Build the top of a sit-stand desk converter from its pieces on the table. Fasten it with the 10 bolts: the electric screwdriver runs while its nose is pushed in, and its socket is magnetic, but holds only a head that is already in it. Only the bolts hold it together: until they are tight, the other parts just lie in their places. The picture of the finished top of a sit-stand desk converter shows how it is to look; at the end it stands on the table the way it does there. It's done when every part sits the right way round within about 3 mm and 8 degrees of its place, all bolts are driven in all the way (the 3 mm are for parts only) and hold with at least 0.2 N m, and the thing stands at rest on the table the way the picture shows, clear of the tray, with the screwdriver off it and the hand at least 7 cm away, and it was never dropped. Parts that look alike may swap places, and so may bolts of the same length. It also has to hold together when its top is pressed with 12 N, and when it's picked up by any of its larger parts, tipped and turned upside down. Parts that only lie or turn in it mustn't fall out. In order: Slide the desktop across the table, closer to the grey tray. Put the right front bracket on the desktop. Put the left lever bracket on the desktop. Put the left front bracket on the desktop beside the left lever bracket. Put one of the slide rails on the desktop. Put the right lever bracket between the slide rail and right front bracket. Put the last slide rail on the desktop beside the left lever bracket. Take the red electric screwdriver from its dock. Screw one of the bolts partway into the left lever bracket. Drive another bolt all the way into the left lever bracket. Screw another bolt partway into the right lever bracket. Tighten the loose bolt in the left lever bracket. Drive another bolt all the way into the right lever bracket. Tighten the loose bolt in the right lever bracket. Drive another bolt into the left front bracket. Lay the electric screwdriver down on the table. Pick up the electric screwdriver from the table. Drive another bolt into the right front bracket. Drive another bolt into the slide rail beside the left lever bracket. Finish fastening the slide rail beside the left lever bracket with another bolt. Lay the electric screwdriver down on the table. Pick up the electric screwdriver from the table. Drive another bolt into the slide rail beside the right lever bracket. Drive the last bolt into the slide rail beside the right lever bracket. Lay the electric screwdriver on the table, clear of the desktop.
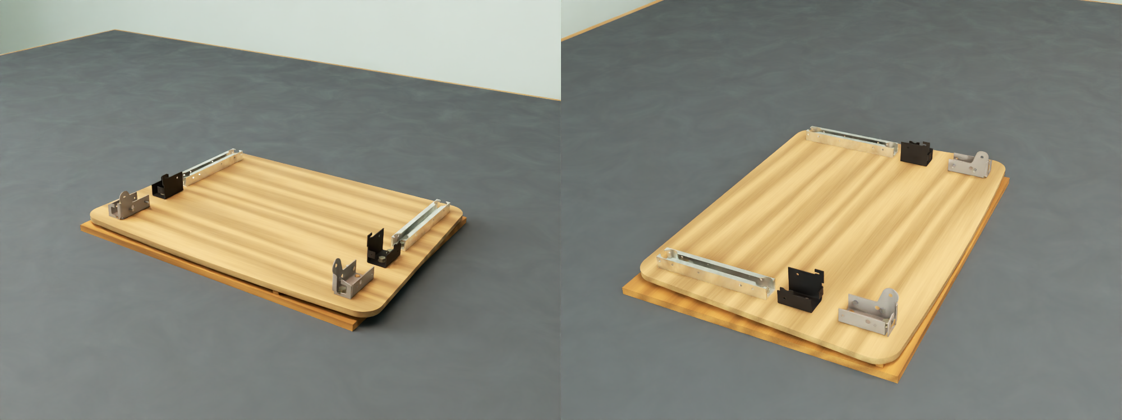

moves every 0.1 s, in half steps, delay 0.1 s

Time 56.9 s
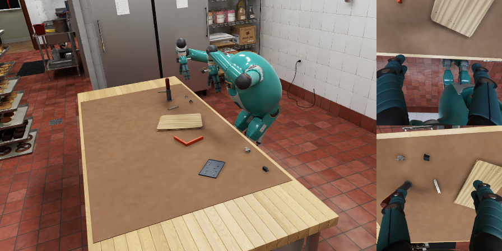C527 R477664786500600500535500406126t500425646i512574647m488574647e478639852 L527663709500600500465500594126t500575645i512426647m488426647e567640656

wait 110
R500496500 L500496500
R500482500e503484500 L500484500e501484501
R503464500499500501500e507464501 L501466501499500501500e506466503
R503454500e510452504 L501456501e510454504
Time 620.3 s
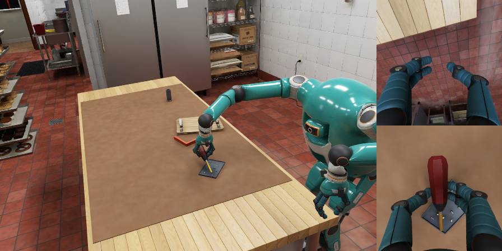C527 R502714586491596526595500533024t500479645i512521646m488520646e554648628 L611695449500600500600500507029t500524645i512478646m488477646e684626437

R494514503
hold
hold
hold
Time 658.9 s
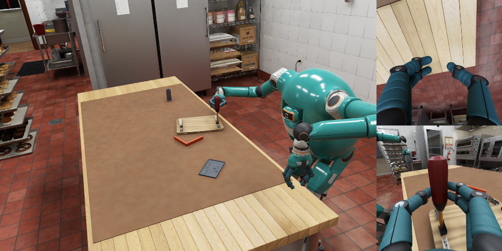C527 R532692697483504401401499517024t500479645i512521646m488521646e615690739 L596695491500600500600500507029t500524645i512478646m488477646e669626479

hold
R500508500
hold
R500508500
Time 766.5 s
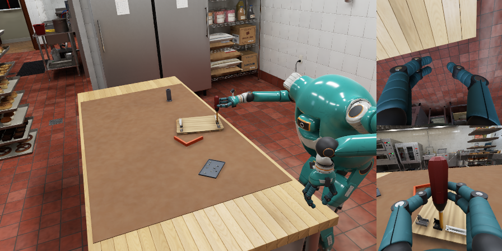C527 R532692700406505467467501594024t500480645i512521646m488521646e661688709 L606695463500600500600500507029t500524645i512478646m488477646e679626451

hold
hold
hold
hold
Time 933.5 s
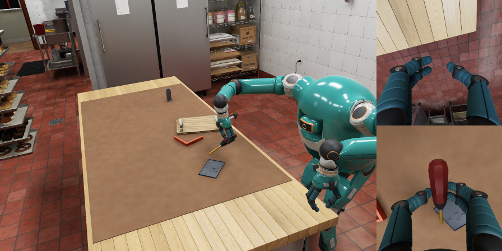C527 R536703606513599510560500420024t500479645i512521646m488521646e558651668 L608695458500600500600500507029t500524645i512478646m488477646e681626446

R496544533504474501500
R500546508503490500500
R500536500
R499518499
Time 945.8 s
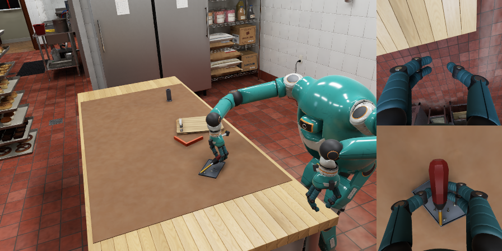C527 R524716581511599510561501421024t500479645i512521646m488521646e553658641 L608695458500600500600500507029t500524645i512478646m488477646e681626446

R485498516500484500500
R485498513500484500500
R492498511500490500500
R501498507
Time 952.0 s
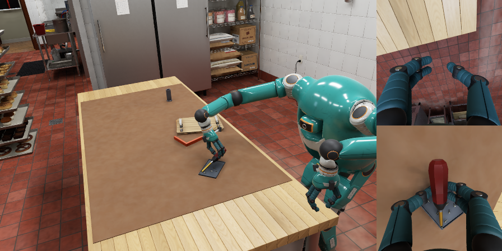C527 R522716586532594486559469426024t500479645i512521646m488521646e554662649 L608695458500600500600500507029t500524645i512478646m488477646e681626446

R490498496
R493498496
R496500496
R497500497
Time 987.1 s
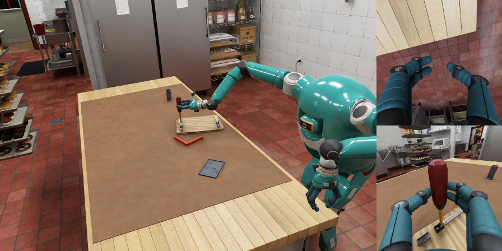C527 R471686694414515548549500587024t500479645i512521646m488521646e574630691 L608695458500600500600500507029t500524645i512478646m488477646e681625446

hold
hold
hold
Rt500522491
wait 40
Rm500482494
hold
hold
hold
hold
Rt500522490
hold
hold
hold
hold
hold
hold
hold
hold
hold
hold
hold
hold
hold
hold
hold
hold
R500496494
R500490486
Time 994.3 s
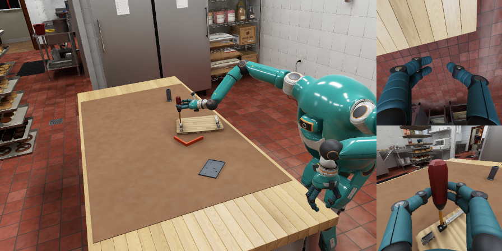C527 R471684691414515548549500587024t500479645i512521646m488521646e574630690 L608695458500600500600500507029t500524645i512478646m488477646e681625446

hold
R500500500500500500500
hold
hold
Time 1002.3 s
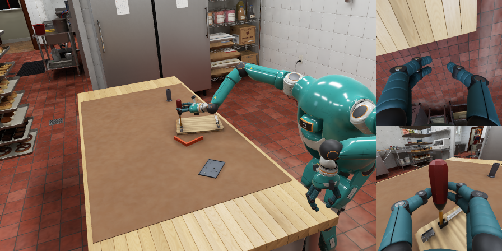C527 R471690691414515549549501587024t500479645i512521646m488521646e572632689 L608695458500600500600500507029t500524645i512478646m488477646e681625446

R500502500
R500502500
R501502501
R501504501
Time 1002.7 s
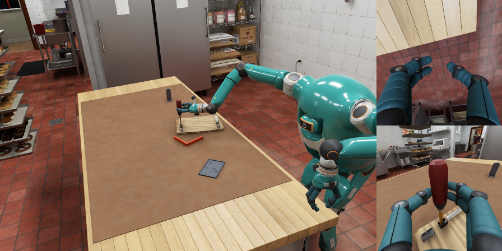C527 R471690691414514549549501587024t500479645i512521646m488521646e572633689 L608695458500600500600500507029t500524645i512478646m488477646e681625446

R500498500
hold
hold
hold
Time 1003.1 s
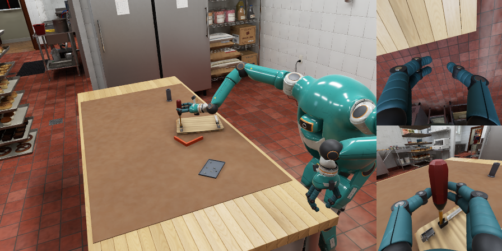C527 R471690691414515549549500587024t500479645i512521646m488521646e572633689 L608695458500600500600500507029t500524645i512478646m488477646e681625446

hold
hold
hold
hold
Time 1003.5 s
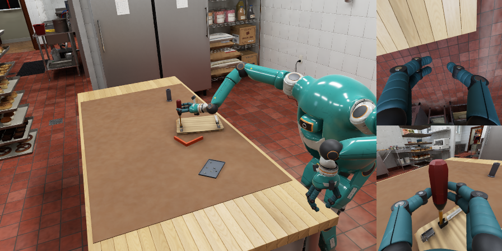C527 R471690691414515549549500587024t500479645i512521646m488521646e572633689 L608695458500600500600500507029t500524645i512478646m488477646e681625446

hold
Rt500524489i500480493m500480493
R500500500t500527487i500478492m500478491
R500502500m500477491
R501504499
R501506499
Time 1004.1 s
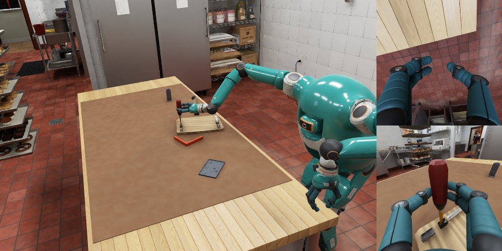C527 R471690691414514549549501587024t500480645i512521646m488521646e572633689 L608695458500600500600500507029t500524645i512478646m488477646e681625446

R500508500
R500510500
hold
R501510499
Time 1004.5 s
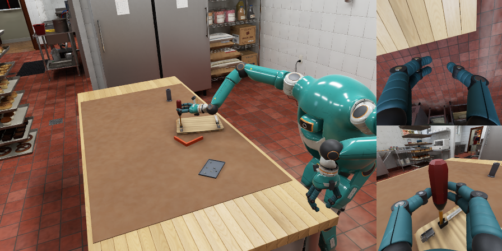C527 R471690691414514549549501587024t500480645i512521646m488521646e571633688 L608695458500600500600500507029t500524645i512478646m488477646e681625446

hold
hold
R500508500
hold
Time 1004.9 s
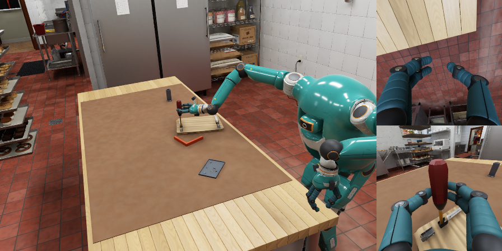C527 R471691691414514549549501587024t500480645i512521646m488521646e571633688 L608695458500600500600500507029t500524645i512478646m488477646e681625446

hold
R500508500
hold
hold
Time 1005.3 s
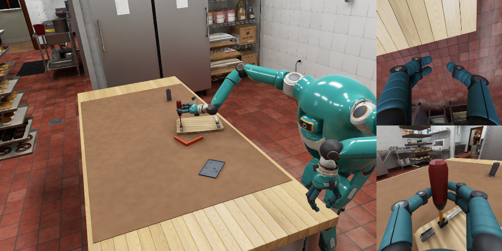C527 R471691691414514549549501587024t500480645i512521646m488521646e571634688 L608695458500600500600500507029t500524645i512478646m488477646e681625446

R501508499i500478491
hold
hold
hold
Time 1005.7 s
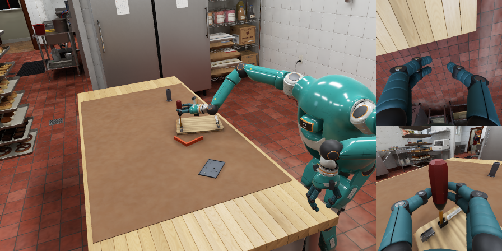C527 R471691691414514549549501587024t500480645i512521646m488521646e571634688 L608695458500600500600500507029t500524645i512478646m488477646e681625446

hold
R500510500
hold
hold
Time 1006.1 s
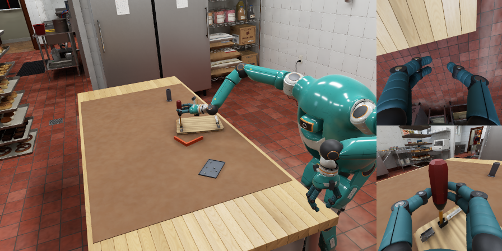C527 R471691691414514549549501587024t500480645i512521646m488521646e571634688 L608695458500600500600500507029t500524645i512478646m488477646e681625446

hold
hold
hold
R501510499
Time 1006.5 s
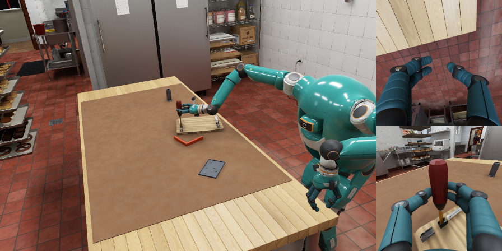C527 R471691691414514549549501587024t500480645i512521646m488521646e571634688 L608695458500600500600500507029t500524645i512478646m488477646e681625446

hold
hold
hold
hold
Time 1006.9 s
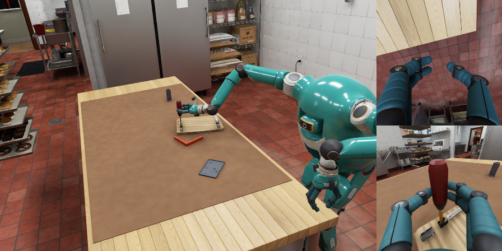C527 R471691691414514549549501587024t500480645i512521646m488521646e571634688 L608695458500600500600500507029t500524645i512478646m488477646e681625446

hold
R500510500
hold
hold
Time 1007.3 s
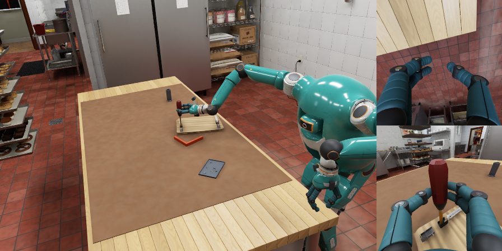C527 R471692691414514549549501587024t500480645i512521646m488521646e571634688 L608695458500600500600500507029t500524645i512478646m488477646e681625446

R501510499
hold
hold
R500512500
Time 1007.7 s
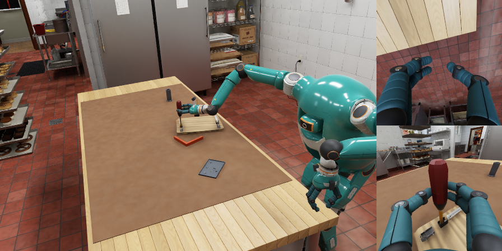C527 R471692691414514549549501587024t500480645i512521646m488521646e571634688 L608695458500600500600500507029t500524645i512478646m488477646e681625446

hold
R501512501t500524489i500475490m500474489
R501512501t500522491i500473489m500472488
Rt500524489i500475490m500475490
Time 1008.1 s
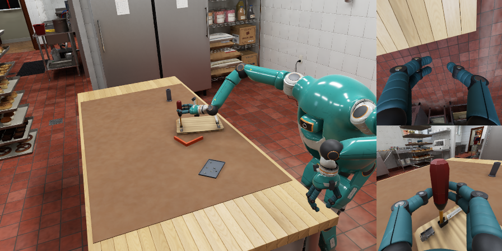C527 R471692691414513548549501587024t500480644i512521646m488522646e571634688 L608695458500600500600500507029t500524645i512478646m488477646e681625446

Rt500526488i500477490
Ri500477491
hold
hold
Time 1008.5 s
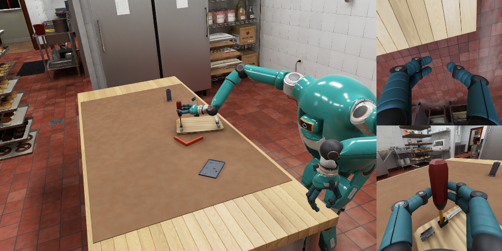C527 R471692691414513549549501587024t500480644i512521646m488521646e571634688 L608695458500600500600500507029t500524645i512478646m488477646e681625446

hold
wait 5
R500510500500498497500t500525489i500479491m500478491
R501506501500496497500t500523490i500479492m500479492
R501502501500496497500i500480492
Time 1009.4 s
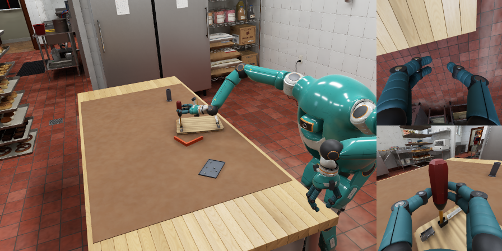C527 R471692691413514548548500588024t500480645i512521646m488521646e571634688 L608695458500600500600500507029t500524645i512478646m488477646e681625446

R501500499499496499500t500522491i500481493m500480493
R501498499499496499500m500481493
R500496500
R499496501500498500500t500522491i500482493
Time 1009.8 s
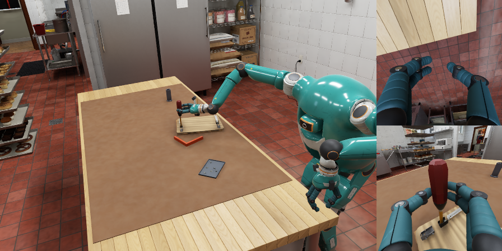C527 R471691691412515545546500589024t500479645i512521646m488521646e572633690 L608695458500600500600500507029t500524645i512478646m488477646e681625446

R500494500500498500500
R501492501500496500500
R500492500500496500500m500482493
R500494500500496500500t500522491
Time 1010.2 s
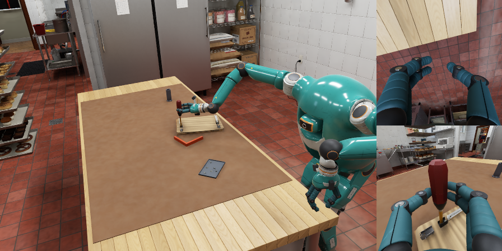C527 R471691691411515543544500590024t500479645i512521646m488521646e573632691 L608695458500600500600500507029t500524645i512478646m488477646e681625446

R501496501500496500500
R501496501500496500500
R503496500500496500500
R501492499
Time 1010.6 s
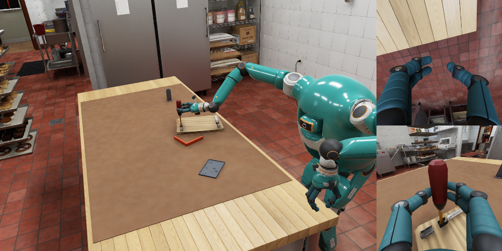C527 R471690691410515540541500591024t500479645i512520646m488521646e575632692 L608695458500600500600500507029t500524645i512478646m488477646e681625446

R501484499501504501500m500482494
R500478500
R500482497i500483494
R500488500
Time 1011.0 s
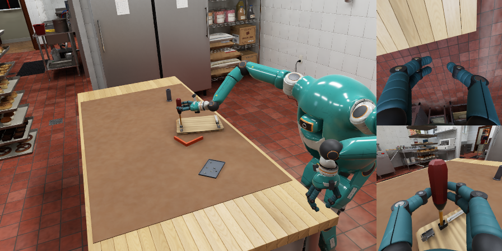C527 R471686691410514542543500590024t500479645i512520646m488521646e575631692 L608695458500600500600500507029t500524645i512478646m488477646e681625446

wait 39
Rt500522490
hold
hold
hold
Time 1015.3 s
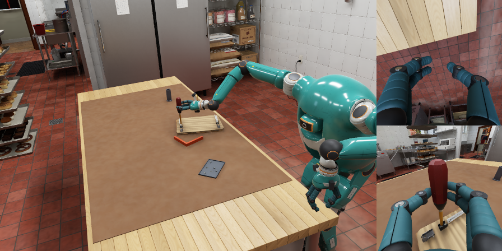C527 R471686691410515542543500590024t500479645i512521646m488521646e575630692 L608695458500600500600500507029t500524645i512478646m488477646e681625446

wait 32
R501496499
R501478499
R500458500
R500452500
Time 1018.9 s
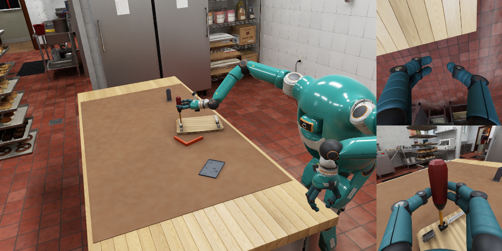C527 R471681691410515542542500591024t500479645i512521646m488521646e577629694 L608695458500600500600500507029t500524645i512478646m488477646e681625446

R500460500
R499476499
R500490500
hold
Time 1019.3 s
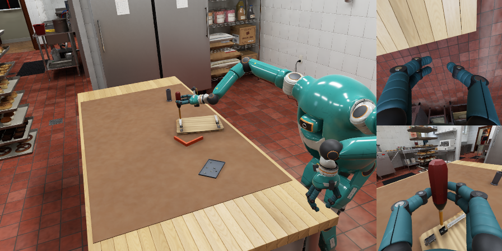C527 R471676691410515542543500591024t500479645i512521646m488521646e579627695 L608695458500600500600500507029t500524645i512478646m488477646e681625446

hold
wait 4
B500505500
B500512500
B500519500
